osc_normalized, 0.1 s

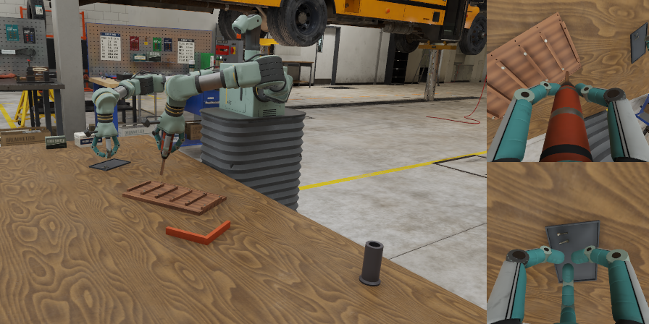R 611 -176 44, 0 0 -100, -11 -99 0, 13, tips 0 -15 132, 13 7 132, -13 8 133. L 524 227 158, 2 -40 -92, 50 -79 35, 25, tips 0 21 145, 17 -10 145, -18 -10 145. Base. Camera 1074 1505 502, -54 -80 -27, -83 55 4

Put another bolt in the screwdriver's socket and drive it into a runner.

[0.016, 0.007, -0.048, -0.001, 0.001, 0.014, 0.81, 0.000, 0.000, 0.000, 0.000, 0.000, 0.000, 0.000, 0.000, 0.000, 0.000, 0.000, 0.000, 0.000, 0.000, 0.000, 0.86, 0.000, 0.000, 0.000, 0.000, 0.000, 0.000, 0.000, 0.000, 0.000, 0.000, 0.000, 0.000]
